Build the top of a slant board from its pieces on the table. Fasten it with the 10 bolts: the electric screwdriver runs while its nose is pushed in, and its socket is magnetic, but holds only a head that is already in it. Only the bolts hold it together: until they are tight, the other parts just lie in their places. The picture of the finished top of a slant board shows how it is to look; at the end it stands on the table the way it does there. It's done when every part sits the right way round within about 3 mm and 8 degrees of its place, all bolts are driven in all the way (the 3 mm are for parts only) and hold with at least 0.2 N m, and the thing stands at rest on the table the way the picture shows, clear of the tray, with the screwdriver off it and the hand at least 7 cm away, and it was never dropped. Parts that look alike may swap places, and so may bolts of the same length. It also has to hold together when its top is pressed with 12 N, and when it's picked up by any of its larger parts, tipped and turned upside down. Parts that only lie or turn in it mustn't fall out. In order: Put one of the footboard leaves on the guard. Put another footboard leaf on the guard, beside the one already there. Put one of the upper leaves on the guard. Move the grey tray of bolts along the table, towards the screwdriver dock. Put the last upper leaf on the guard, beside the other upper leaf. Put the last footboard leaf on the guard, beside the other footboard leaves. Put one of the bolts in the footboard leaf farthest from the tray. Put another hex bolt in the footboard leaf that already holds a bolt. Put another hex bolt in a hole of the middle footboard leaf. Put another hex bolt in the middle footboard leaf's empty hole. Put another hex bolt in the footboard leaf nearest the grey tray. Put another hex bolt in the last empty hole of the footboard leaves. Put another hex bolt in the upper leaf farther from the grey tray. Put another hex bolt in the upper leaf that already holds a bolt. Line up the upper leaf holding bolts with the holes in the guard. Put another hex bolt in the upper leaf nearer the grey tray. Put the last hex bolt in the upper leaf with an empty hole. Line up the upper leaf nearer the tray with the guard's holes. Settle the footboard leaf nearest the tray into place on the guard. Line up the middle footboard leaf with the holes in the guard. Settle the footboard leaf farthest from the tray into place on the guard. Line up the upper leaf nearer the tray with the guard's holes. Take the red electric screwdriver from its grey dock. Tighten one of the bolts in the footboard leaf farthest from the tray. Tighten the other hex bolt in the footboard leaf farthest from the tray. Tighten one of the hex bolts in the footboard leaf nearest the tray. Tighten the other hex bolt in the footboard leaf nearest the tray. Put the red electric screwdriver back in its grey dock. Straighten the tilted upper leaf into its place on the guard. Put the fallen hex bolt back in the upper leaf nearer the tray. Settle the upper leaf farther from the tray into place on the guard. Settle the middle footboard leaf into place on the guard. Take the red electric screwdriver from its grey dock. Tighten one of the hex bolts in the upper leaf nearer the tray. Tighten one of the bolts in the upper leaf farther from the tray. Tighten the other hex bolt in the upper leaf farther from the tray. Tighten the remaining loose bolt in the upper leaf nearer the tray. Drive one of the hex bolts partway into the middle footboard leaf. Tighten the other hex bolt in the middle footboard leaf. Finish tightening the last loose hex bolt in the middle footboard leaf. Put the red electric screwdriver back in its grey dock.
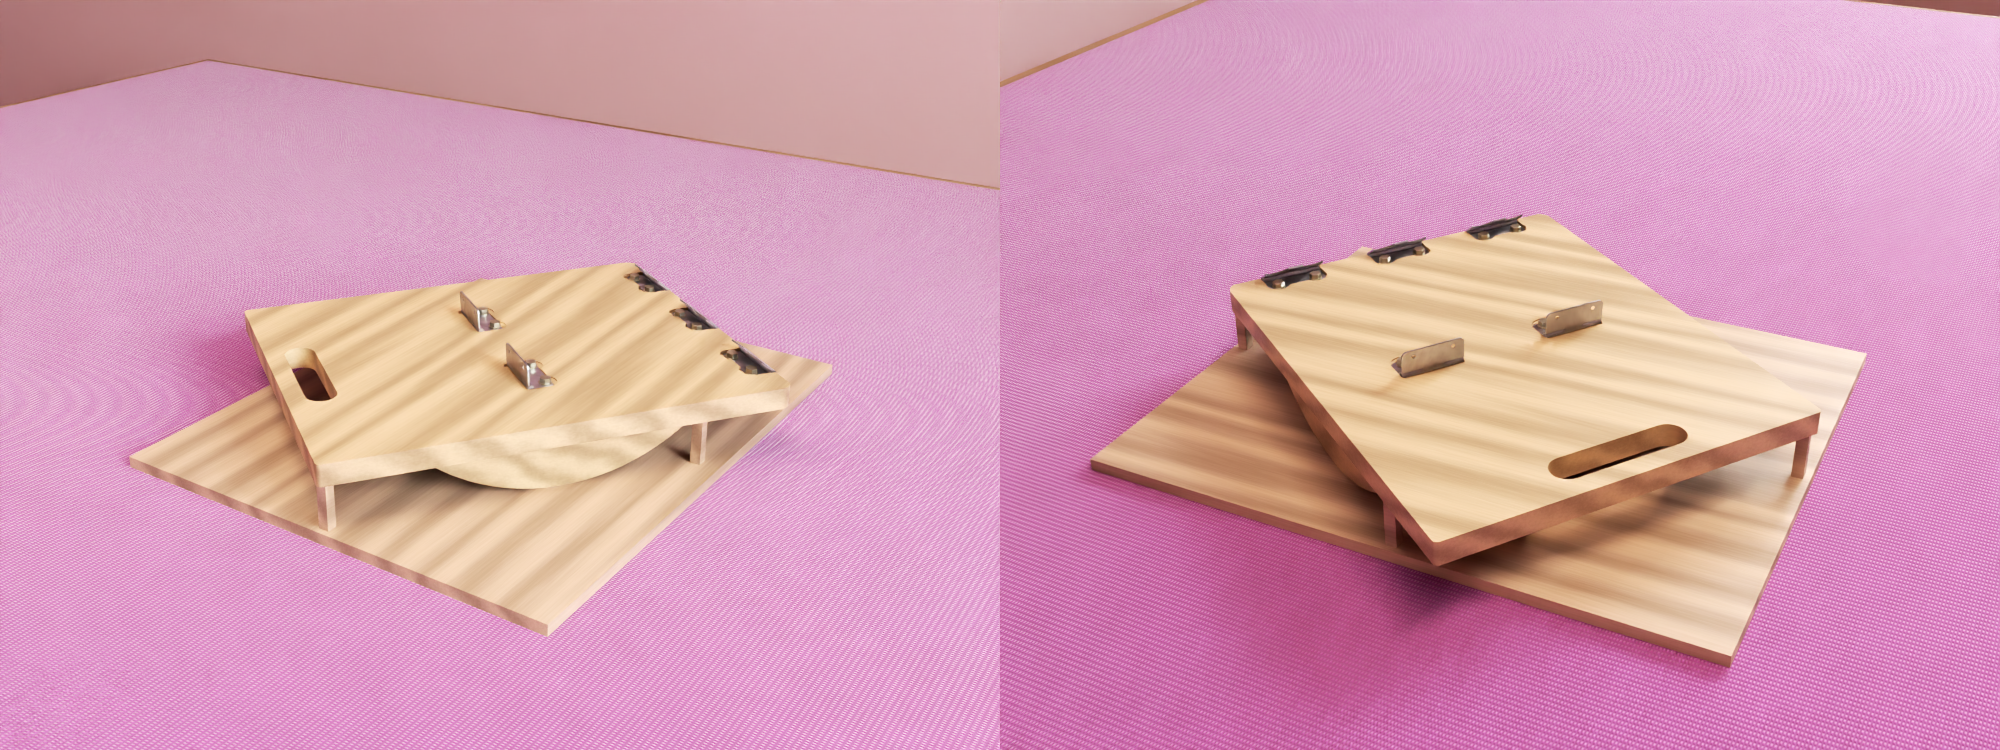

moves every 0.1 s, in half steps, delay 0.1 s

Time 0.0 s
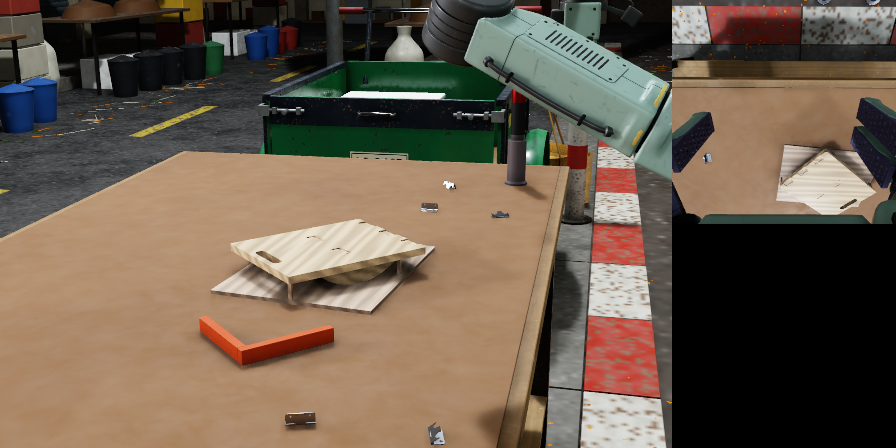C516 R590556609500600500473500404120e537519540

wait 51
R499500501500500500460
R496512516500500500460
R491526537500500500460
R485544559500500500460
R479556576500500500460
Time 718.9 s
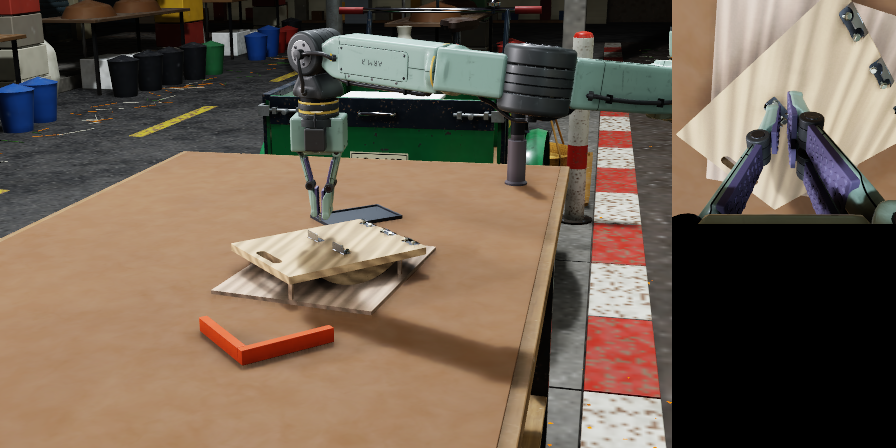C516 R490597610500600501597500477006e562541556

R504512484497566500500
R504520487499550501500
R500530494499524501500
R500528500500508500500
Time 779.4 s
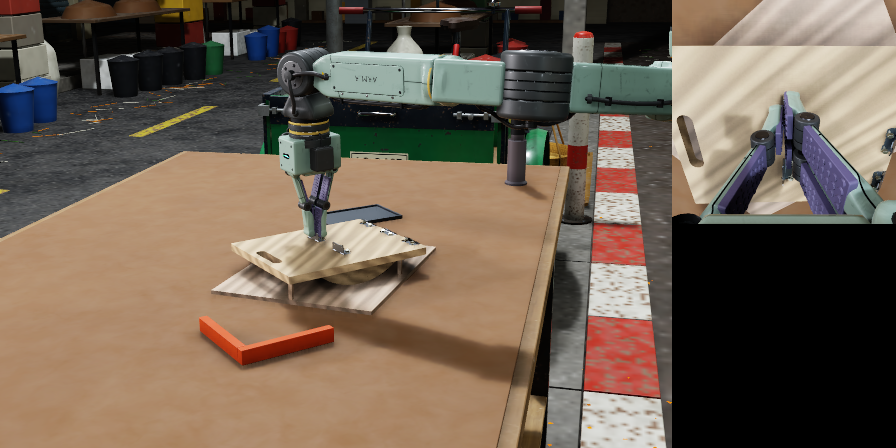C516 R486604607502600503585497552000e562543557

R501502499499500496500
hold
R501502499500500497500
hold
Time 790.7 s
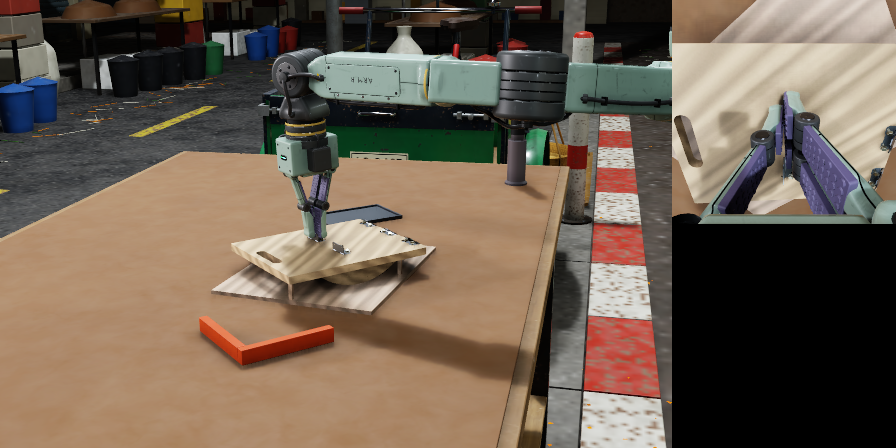C516 R486604607504600502585495552000e561543559

hold
hold
R501502501
hold
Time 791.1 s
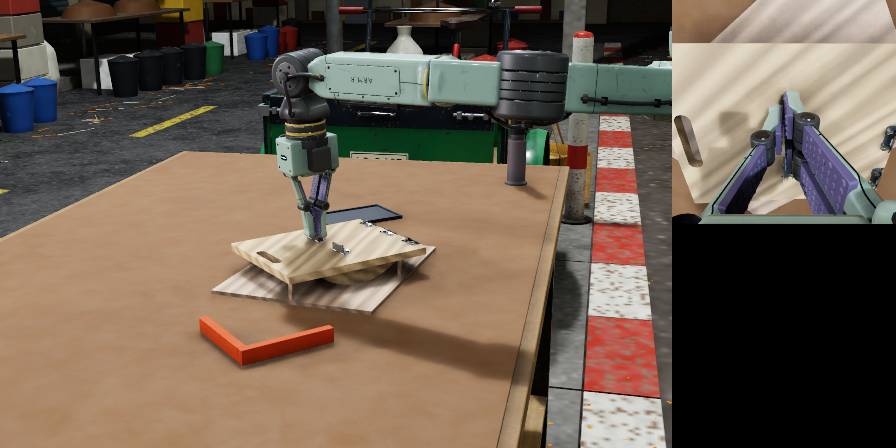C516 R486604607504600502585495552000e561543559

hold
hold
hold
hold
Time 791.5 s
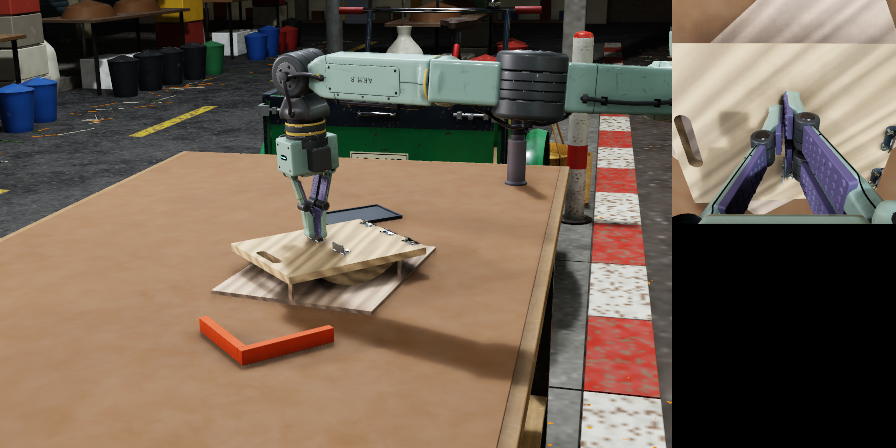C516 R486604607504600502585495552000e561543559

hold
hold
hold
R501500501
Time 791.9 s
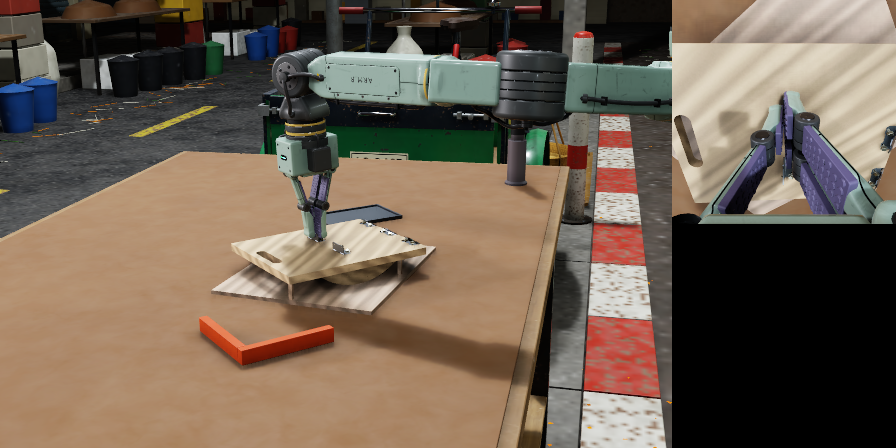C516 R486604607504600502585495552000e561543559

R500498500
R500496500
R500492500
R499492499
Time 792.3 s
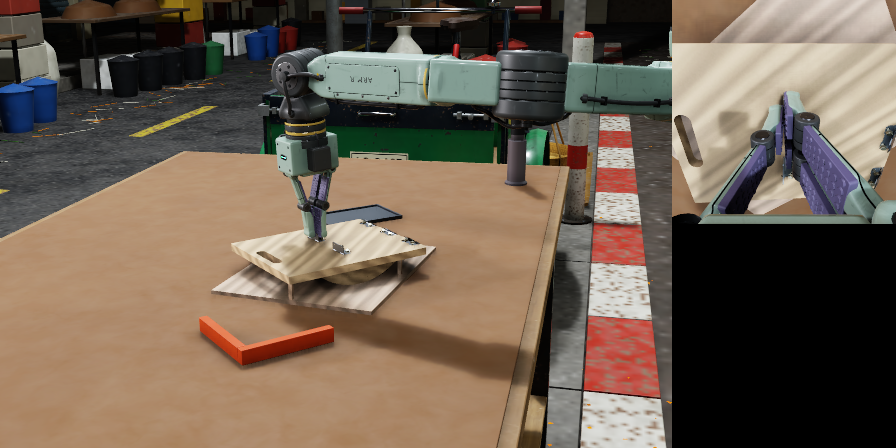C516 R486604607505600502585495552000e561543559

R499494499
hold
hold
hold
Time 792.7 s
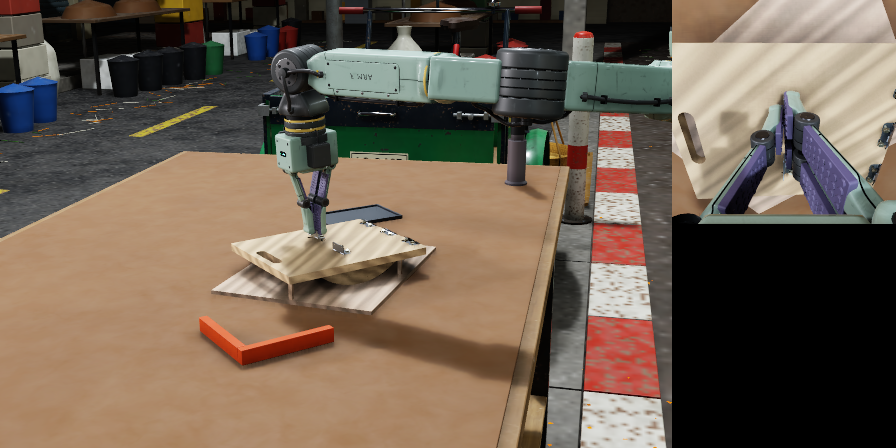C516 R486603606505600502585495552000e561542559

hold
hold
hold
hold
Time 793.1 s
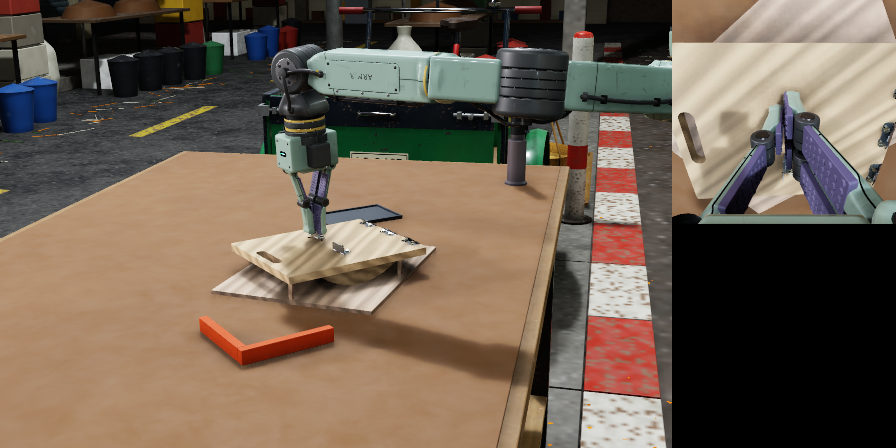C516 R486603606505600502585495552000e561542559

hold
R500500500503500500500
hold
R501500499503500500500
